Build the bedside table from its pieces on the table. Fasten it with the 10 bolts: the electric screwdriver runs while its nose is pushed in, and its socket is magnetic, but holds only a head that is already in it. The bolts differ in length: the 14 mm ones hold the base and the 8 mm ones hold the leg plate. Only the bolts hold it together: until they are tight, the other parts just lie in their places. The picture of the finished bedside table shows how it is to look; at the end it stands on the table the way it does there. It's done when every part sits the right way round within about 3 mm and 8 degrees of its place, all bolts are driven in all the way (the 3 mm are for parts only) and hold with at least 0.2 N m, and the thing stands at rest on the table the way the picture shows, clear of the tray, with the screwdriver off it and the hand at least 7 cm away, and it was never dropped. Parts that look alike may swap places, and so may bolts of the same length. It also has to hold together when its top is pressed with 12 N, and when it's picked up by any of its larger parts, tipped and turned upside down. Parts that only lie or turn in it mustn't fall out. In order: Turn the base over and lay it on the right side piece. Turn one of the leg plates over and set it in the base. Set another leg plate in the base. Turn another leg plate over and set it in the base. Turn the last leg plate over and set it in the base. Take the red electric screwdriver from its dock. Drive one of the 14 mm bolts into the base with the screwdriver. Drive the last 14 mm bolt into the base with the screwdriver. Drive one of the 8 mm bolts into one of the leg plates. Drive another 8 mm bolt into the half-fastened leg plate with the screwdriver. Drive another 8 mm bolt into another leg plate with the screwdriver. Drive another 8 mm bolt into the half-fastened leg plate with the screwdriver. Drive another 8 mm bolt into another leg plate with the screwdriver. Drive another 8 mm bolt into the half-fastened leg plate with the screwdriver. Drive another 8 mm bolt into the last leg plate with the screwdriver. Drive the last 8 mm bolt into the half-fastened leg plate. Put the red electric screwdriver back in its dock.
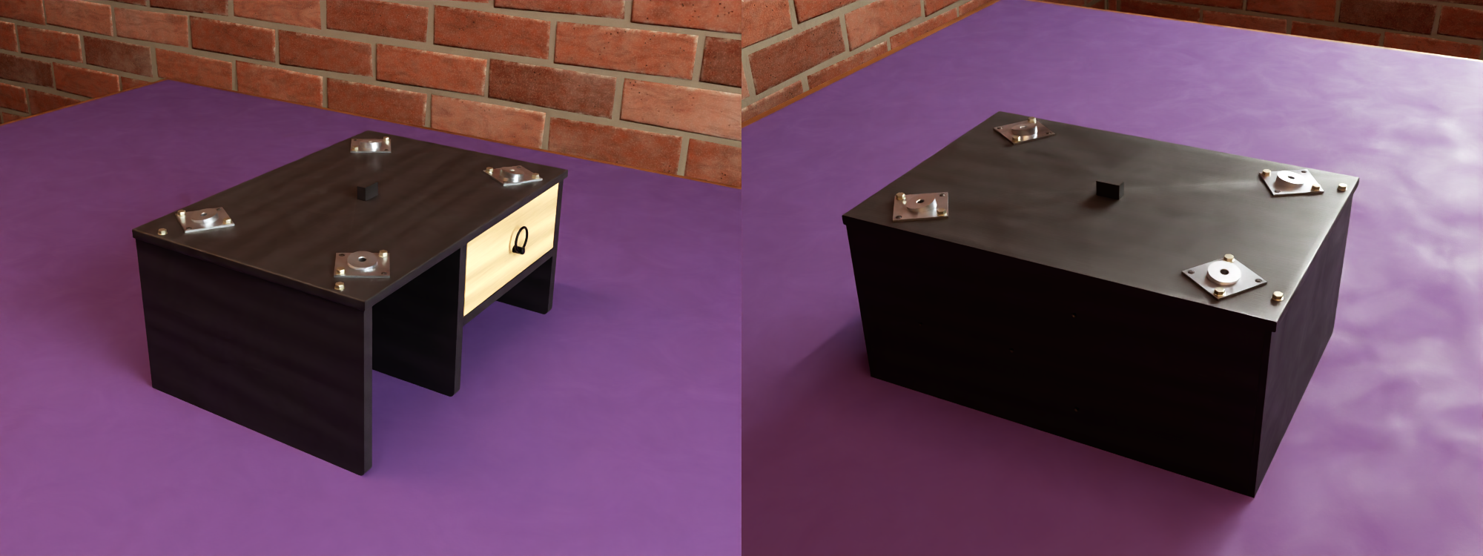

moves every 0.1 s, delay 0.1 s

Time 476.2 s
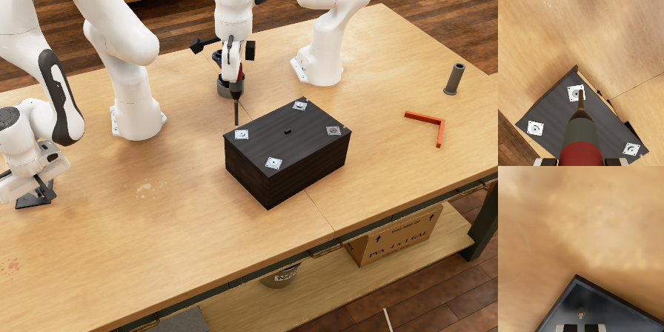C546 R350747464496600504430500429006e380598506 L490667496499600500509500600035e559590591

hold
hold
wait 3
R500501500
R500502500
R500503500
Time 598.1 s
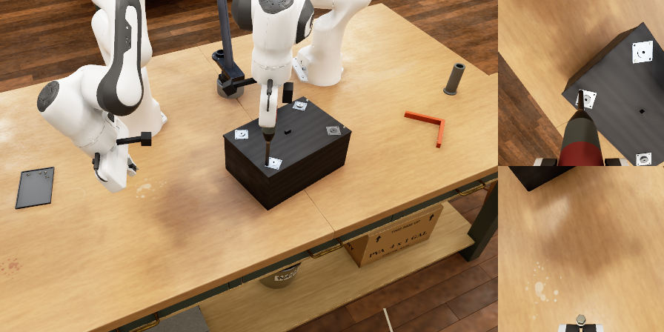C546 R432705449545588512512507401002e431588537 L511673461498600500509500600035e559601570

R549481516505504492500e520506529
R548480517505504492500
R547478515505504492500
R547477513506504491500e506505523
R547479511506504491500
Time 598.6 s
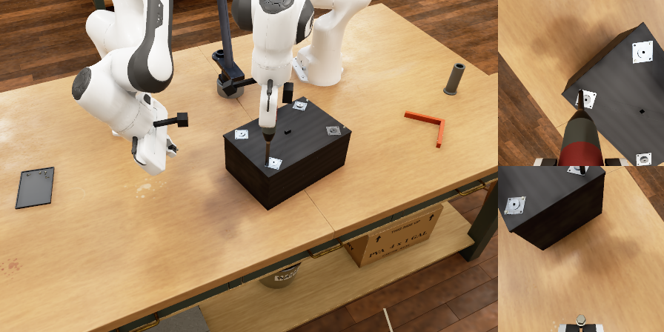C546 R457695457558580515506514401002e439591552 L511673461498600500509500600035e559601570

R545485509505503492500
R542492508504502493500e498500505
R534501508503502495500
R525508506
R516510503
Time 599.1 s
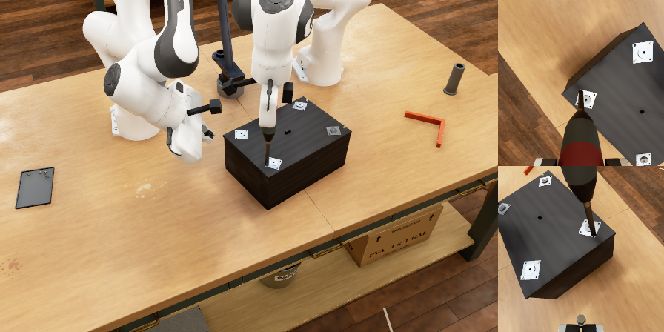C546 R477690461566573518504521402002e439592555 L511673461498600500509500600035e559601570

R510508502
R504504501
R501502500
hold
hold
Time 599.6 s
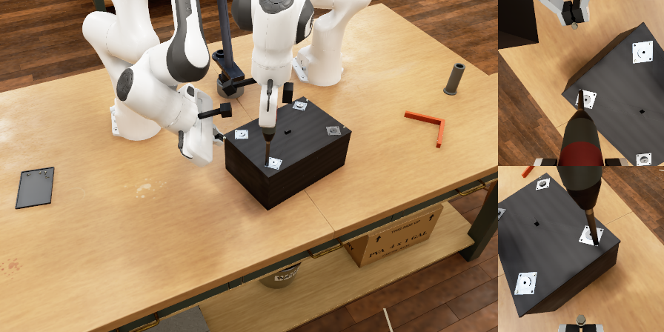C546 R482694462567572518504521402002e437591553 L511673461498600500509500600035e559601570

hold
hold
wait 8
L500502501
L500498501
L501491500
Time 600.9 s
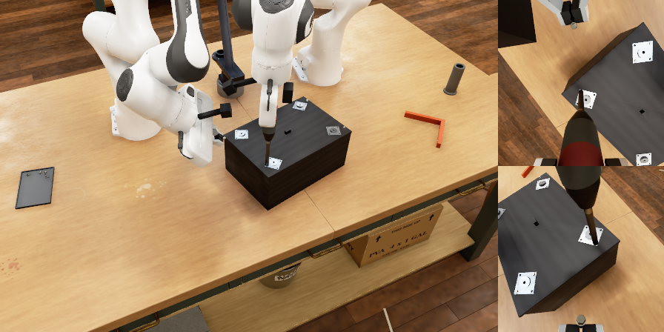C546 R482694462567572518503521402002e437591553 L511673461498600500509501600035e559601570

L501484499501498501500
L501476497502493504500
L500475496503488507500
L500478494504485508500
L499481494505484509500
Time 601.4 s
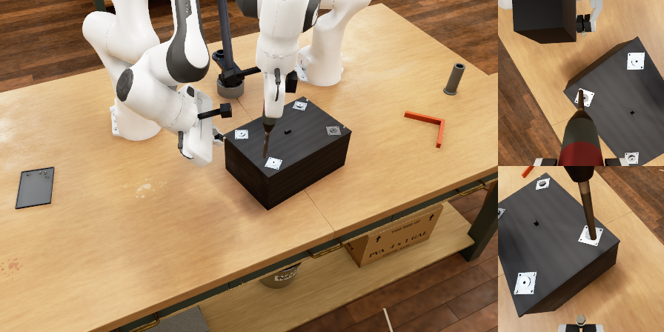C546 R482694462567572518503521402002e437591553 L512664460491600502497498600035e560601571

L499483494506484509500
L500482494506484509500
L500482494507484508500
L499484494507484508500
L500485494508485508500
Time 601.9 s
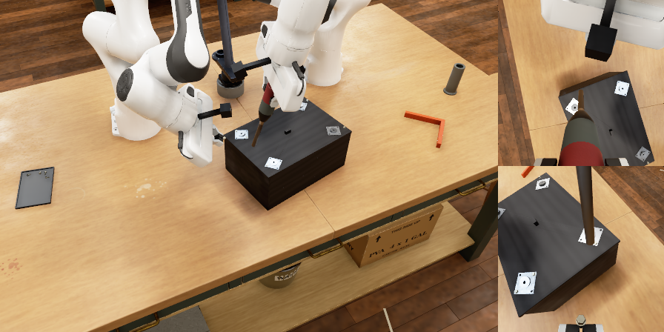C546 R482694462567572518503521402002e437591553 L511655457474596508469484594035e561603567

L500483493508485508500
L501482493509485508500
L500482493509485508500
L500483493510486507500
L498488494510487507500
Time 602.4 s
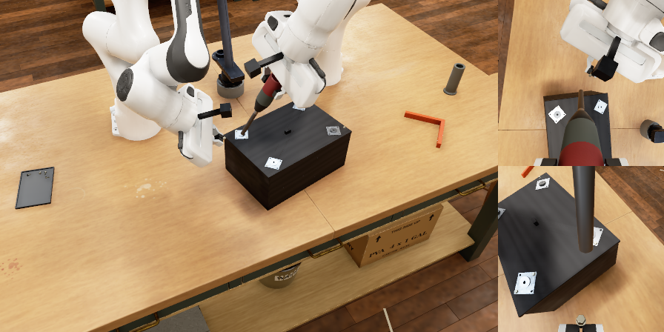C546 R482694462567572518503521402002e437591553 L511647454458590513448465578035e563607563

L494500497507490505500
L490509500504494503500
L490511502502498502500
L494507502501499501500
L498502501
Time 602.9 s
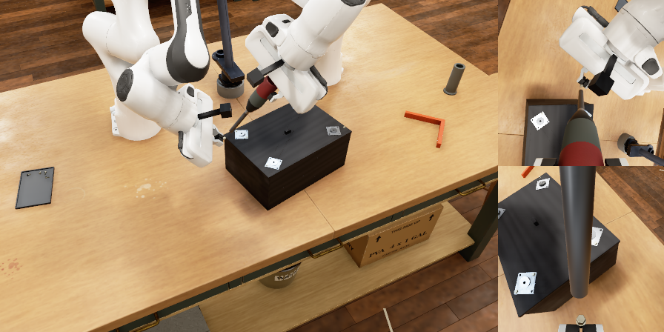C546 R482694462567572518503521402002e437591553 L508649453451586516441454567035e564609560

hold
hold
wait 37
L500500500
L498503500
L494508501e492499502
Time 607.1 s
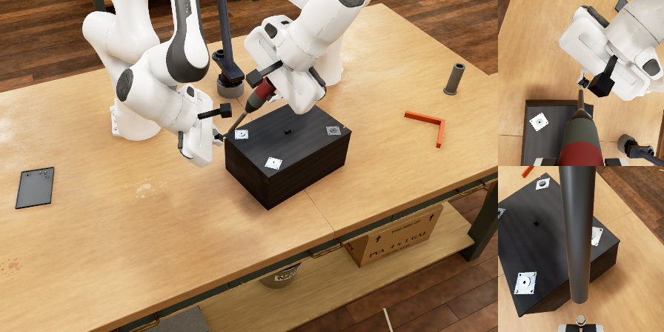C546 R482694462567572518503521402002e437591553 L507649453451586515441454566035e564609561

L492511502e487499504
L493510502
R500499500 L497505501e492499503
hold
hold
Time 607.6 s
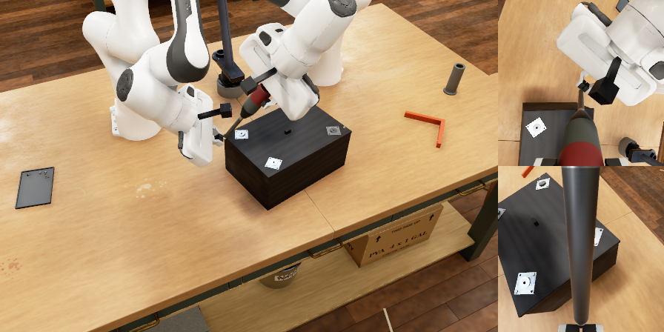C546 R482693462567572518503521402002e437591553 L504654454451586516441454566035e559608562

hold
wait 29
L500500500
L499501501
L498502501499502501500
L498501501495509502500
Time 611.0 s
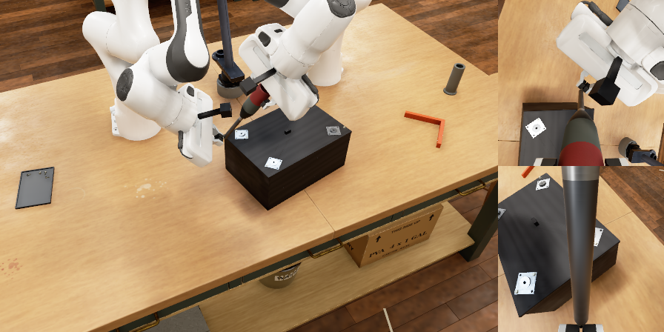C546 R482693462567572518503521402002e437591553 L504654454451586516441454566035e559608562

L499500501491517504500
L500500501486524506500
L499501501484530507500
L499500501482532507500
L499500501482532507500
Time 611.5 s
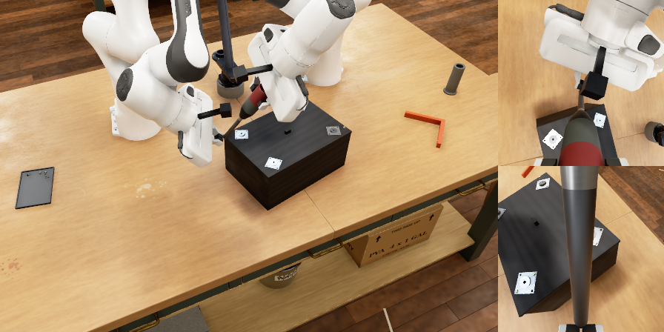C546 R482693462567572518503521402002e437591553 L504654454450585516477469592035e560608562

L500500501482532507500
L500500501482532507500
L501500500483532507500
L501500500483531507500
L500500501483530506500
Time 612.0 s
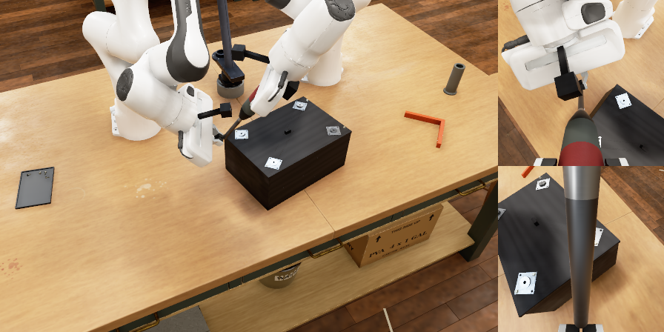C546 R482693462567572518503521402002e437591553 L504655455450585518537502593035e562609560

L500499501484527506500
L500499500487524505500
L501500500490519504500
R500500500500500500504 L501500500493513503500
R500500500500500499490 L500499501495508502500
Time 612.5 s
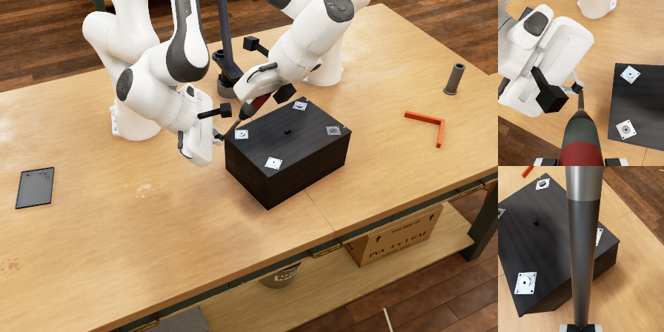C546 R482693462567572518503521402001e437591553 L504655455451585519570525567035e563610560

R500500500500500500504
hold
R500500500500500500500
R500500500
L500500500500501501500
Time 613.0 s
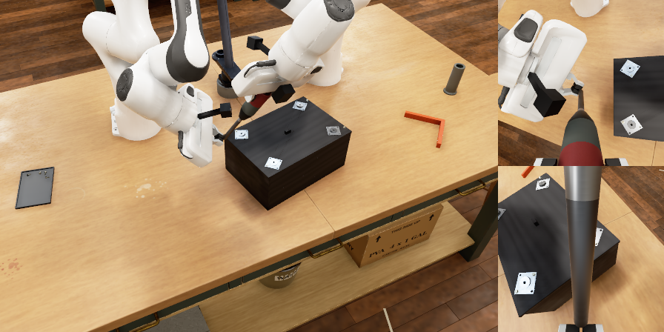C546 R482693462567572518503521402002e437591553 L504655455451585519574529561035e563609560

hold
hold
L500499500
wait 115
R500500500500500500514
R500500500500500500511
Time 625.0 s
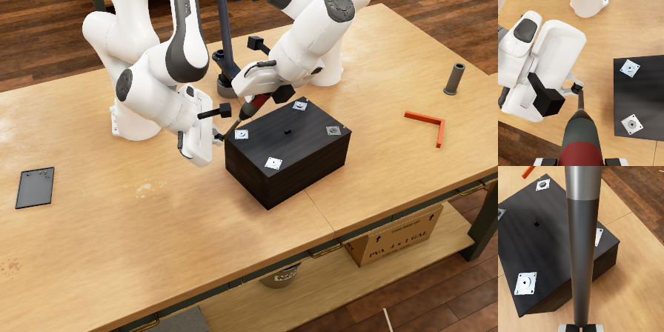C546 R482693462567572518503521402002e437591553 L504655455451585519574530560035e563609560

hold
hold
hold
R497498500
R493496499
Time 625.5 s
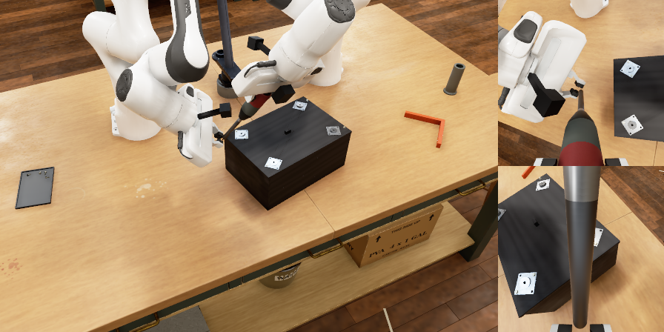C546 R482693462567572518503521402013e437591553 L504655455450585519574530560035e563610560

R485495497501501501500e504502504
R475497496503502504500
R463503494507505507500 L502497500500499499500
R456510493509507510500e500498487 L505495500501497497500
R454515490511509512500 L507496502502494495500
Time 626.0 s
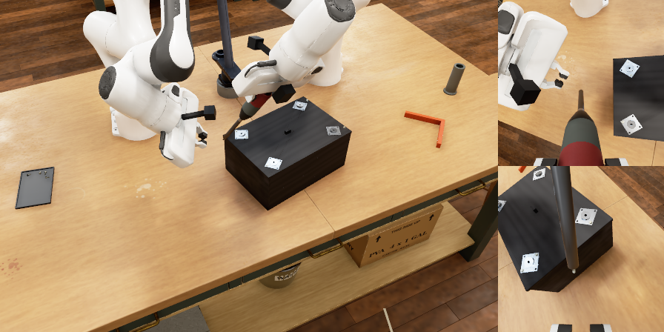C546 R469693460563575519497528404013e438591553 L504654455451585519574529561035e563609560

R455517488511509513495e496496474 L508500504502491492500
R453518485510510513500 L508503506502488490500
R451517484509510513500 L509504507503486489500
R450516483509509513500e481495468 L511505507503485489500
R450515484508509513500 L511505508502486488500
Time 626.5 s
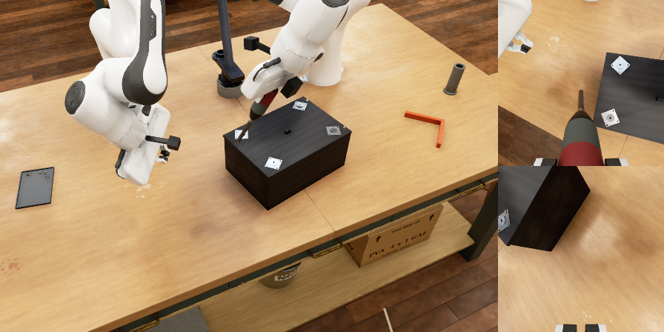C546 R442702453548584525471542414006e432588536 L509656458463592514561513578035e562604566

R449515485507509512500 L510505507501486488500
R448515489506509512500 L510505507501485489500
R448514492505509512500 L511506507501484489500
R448512495505508511500 L511504507500484489500
R446512498505508511500 L509505508499485490500
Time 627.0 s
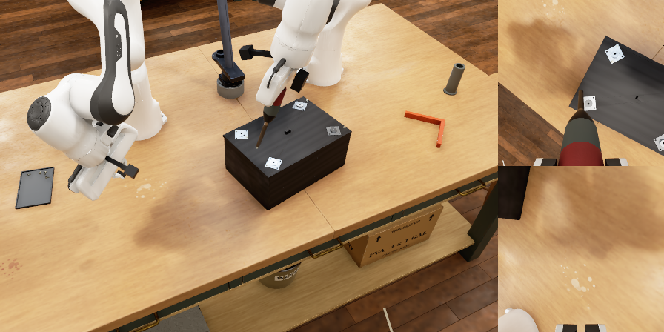C546 R418709448536589528451544425006e418587525 L515659461478597507541502591035e561600571

R446512500504508511500 L510505507499485490500
R446512502503508511500 L511504507499484490500
R446512504503508511500e463504497 L510506506499485491500
R447511507503508511500 L508511505498489493500
R448511510503508510500 L505517504499493495500
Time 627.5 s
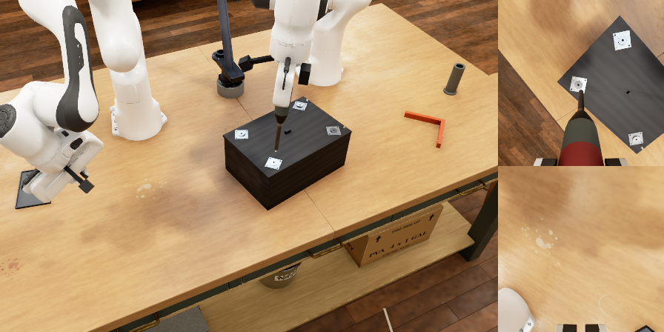C546 R390715449524592530433538437006e398588521 L520662465494600501514500599035e560596577

R449511514503508511500 L503514503500496497500
R450512517503508511500 L500507502
R452512519503508512500 L500502501
R453513522502509512500
R456514527502509512500
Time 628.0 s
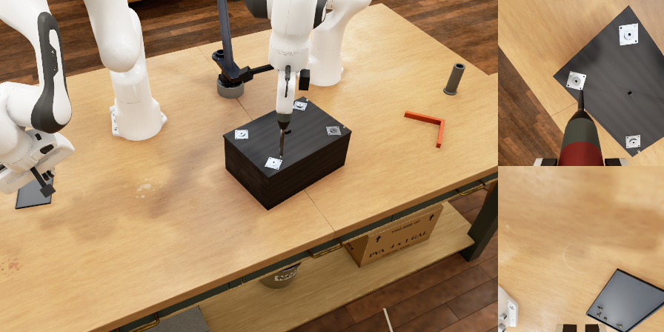C546 R364721457512594533418527450006e387590522 L521667466497600500509500600035e560596578

R459515533502510513500
R464515538501510513500
R470514542501510513500
R476515542501509512500
R483518538500508511500
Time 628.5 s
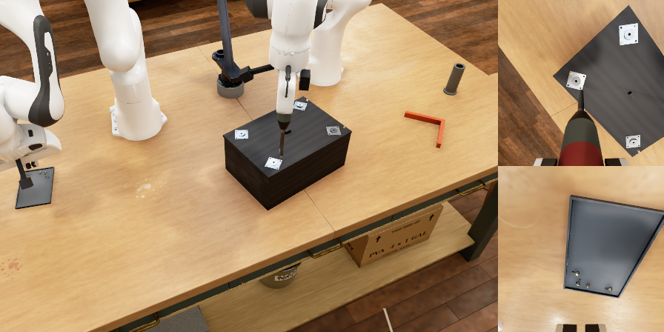C546 R345728476497594534406509467006e384590525 L521667466497600500509500600035e560596578

R489520529500506508500
R494519519500503504500e479507505
R497514509
R499508504500500501500
hold
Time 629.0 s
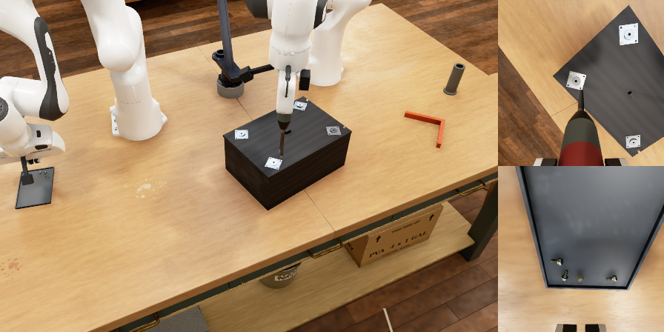C546 R341737487491593535403500474006e376592527 L521667466497600500509500600035e560596578

hold
hold
hold
hold
hold
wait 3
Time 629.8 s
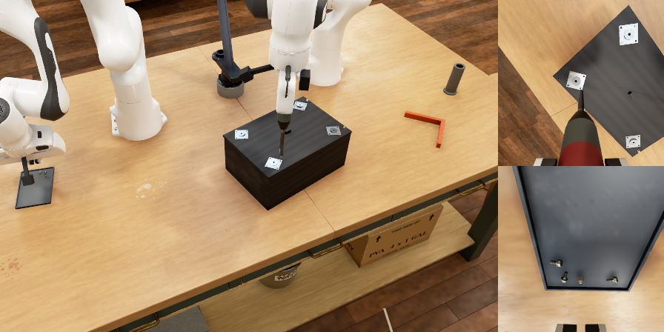C546 R341737487490593535403500474006e376593527 L521667466497600500509500600035e560596578

hold
hold
hold
hold
hold
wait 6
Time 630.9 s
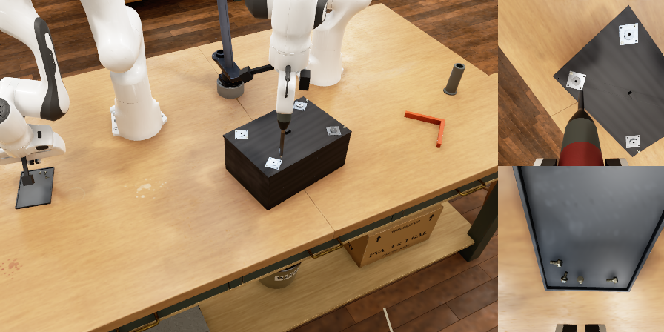C546 R341737487490593535403500474006e376593527 L521667466497600500509500600035e560596578

hold
hold
hold
hold
hold
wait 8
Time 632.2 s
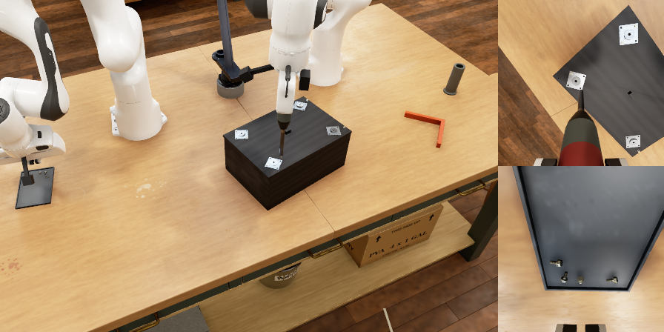C546 R341737487490593535403500474006e376593527 L521667466497600500509500600035e560596578

hold
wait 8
R500501500
R501503500
R501507500500499499500e497503494
R501509501e498503490
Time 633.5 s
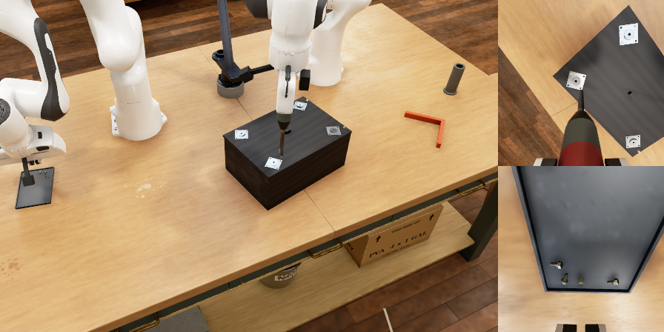C546 R341738487491593535403500474006e375593527 L521667466497600500509500600035e560596578

R501511501499499499500e498504487
R501512502e498504486
R500512503500499500500e499505485
R499510504501498501500e500504486
R498507504e502503487
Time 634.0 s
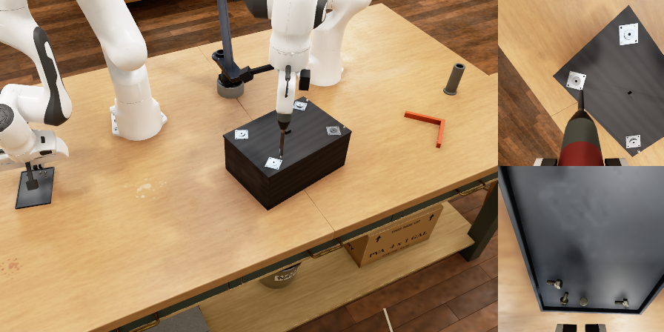C546 R341744488491593534404501472006e374596519 L521667466497600500509500600035e560596578

R498505503500499501500
R498503502e502502493
hold
hold
hold
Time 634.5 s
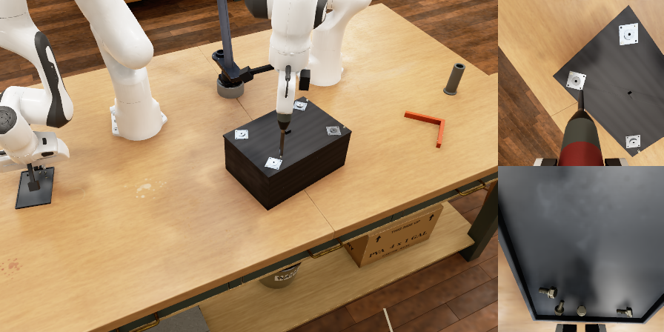C546 R340746489490593534404500471006e375596516 L521667466497600500509500600035e560596578

hold
hold
hold
hold
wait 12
R500502500
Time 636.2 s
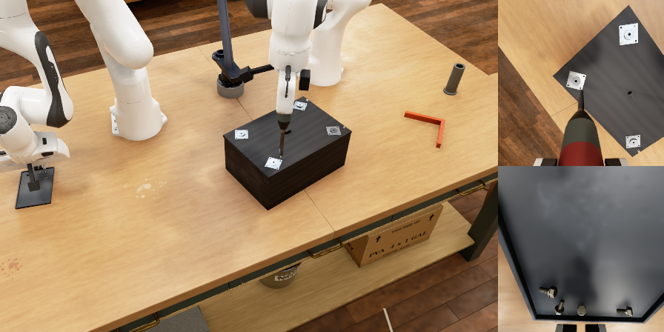C546 R340746489490593534404500471006e375596516 L521667466497600500509500600035e560596578

R500503500
R500503500
R500502500
R500503500
R500503500
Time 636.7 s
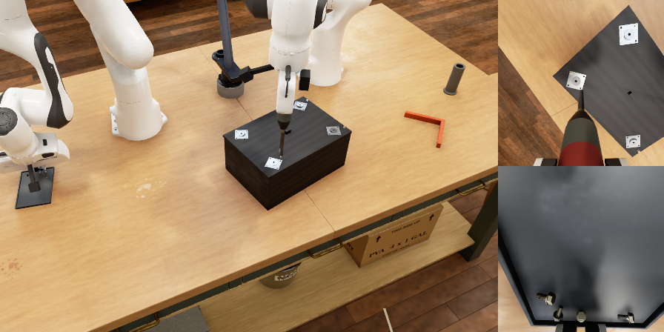C546 R340747489490593534404500471006e374597515 L521667466497600500509500600035e560596578

R500502500
R500501500
hold
hold
hold
R500500500500500500497
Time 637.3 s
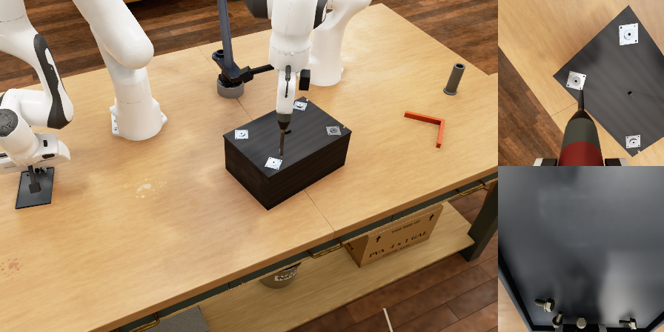C546 R340748489490593534404500471006e373598514 L521667466497600500509500600035e560596578

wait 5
R500500500500500500507
hold
hold
hold
hold
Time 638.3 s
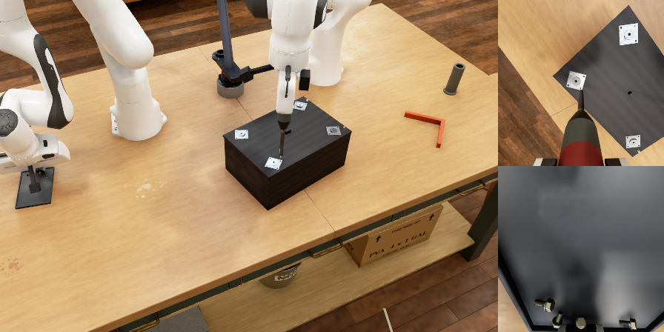C546 R340748489490593534404500471003e373598514 L521667466497600500509500600035e560596578

hold
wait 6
R500499500500500500504
R500497500
R500493500
R500487499
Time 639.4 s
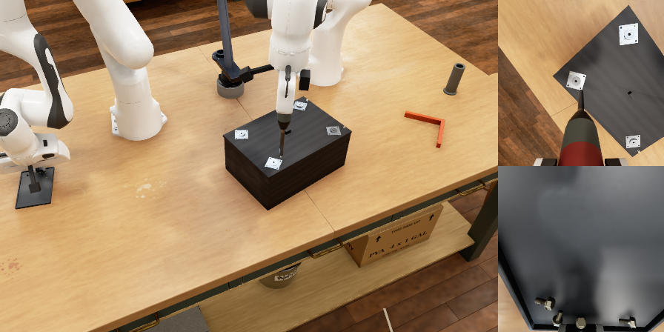C546 R340748489490593534404500471002e373597515 L521667466497600500509500600035e560596578

R500483499
R500485499
R500490500
hold
hold
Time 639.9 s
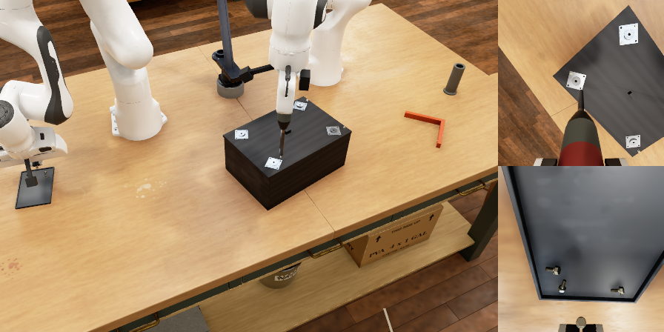C546 R340741489490593534404500471002e379593519 L521667466497600500509500600035e560596578

hold
hold
hold
hold
hold
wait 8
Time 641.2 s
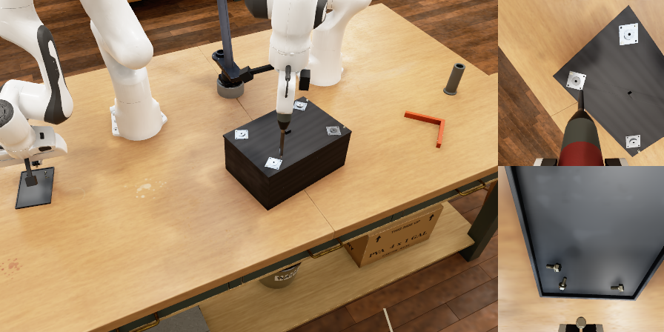C546 R340741489490593534404500471002e379593519 L521667466497600500509500600035e560596578

hold
hold
hold
hold
hold
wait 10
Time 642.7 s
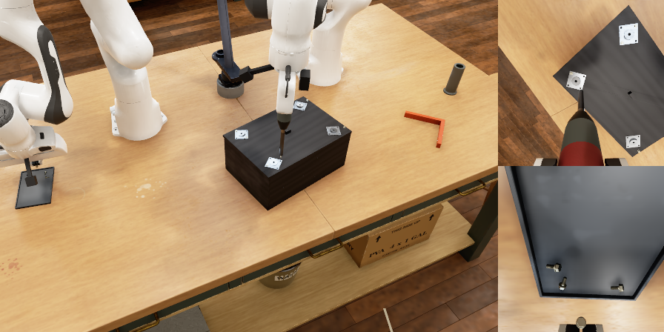C546 R340741489490593534404500471002e379593519 L521667466497600500509500600035e560596578

L500501499
L499506499
L499512500
L499510500
L500504500
hold
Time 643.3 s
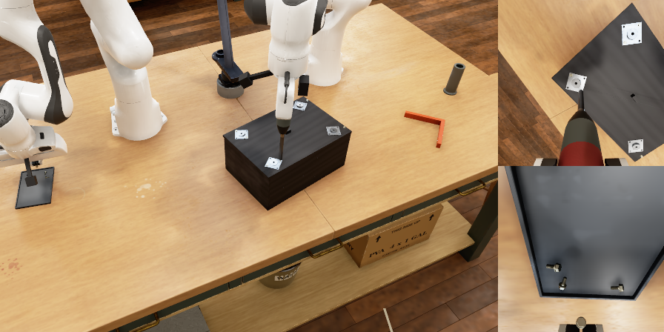C546 R340741489490593534404500471002e379593519 L520671465497600500509500600035e560597577

hold
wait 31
R500499500
R500496499
R501493497500499499500
R503489487500497498500 L500501500
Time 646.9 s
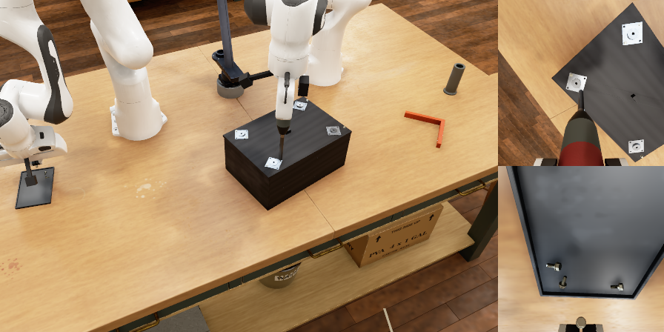C546 R340740489490593534404500471002e380593519 L520671465497600500509500600035e560597577

R507486476500495496500 L500503500
R512483464500492494500 L500504500
R518483458500491492500 L500504500
R524482457500490491500 L501505500
R530482459499489491500 L501505500
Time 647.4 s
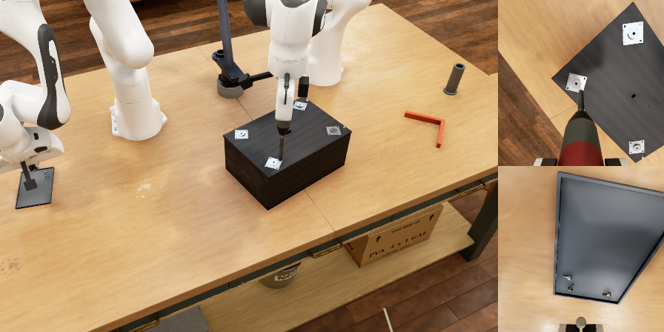C546 R345733476494594533408508461002e385591519 L520672465497600500509500600035e560597577

R537482464499489491500 L500505500
R543484469499490491500
R547485474499491492500
R550485477498492492500
R550485480498492492500 L500505501
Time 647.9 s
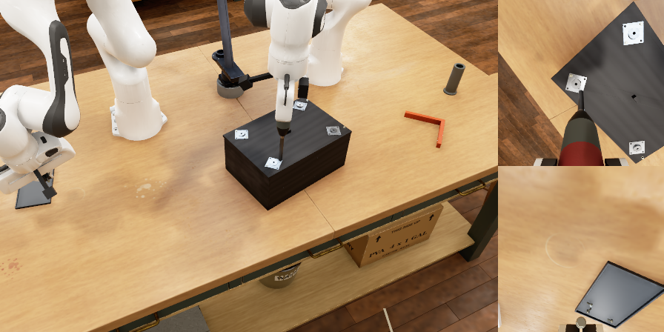C546 R365724458503595532420521444002e394589518 L520672465497600500509500600035e560597577

R549485483498491492500
R550485486498491492500 L500505500
R551485488498492492500
R552485490498492492500 L500505500
R552485493498492493500
